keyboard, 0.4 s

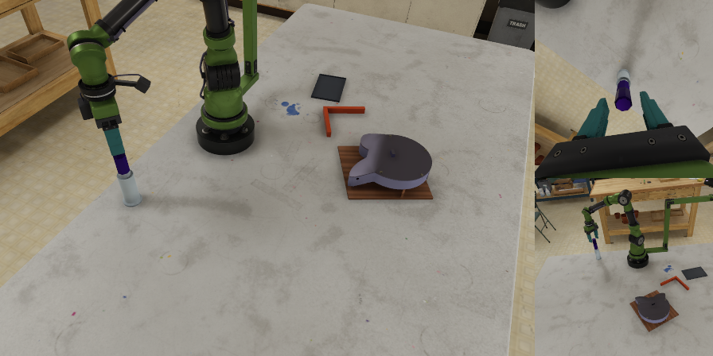R -331 614 736, 0 100 0, 42 0 -91, 56. Camera 811, 1 70 71, 100 -1 0

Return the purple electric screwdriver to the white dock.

> r1 w1
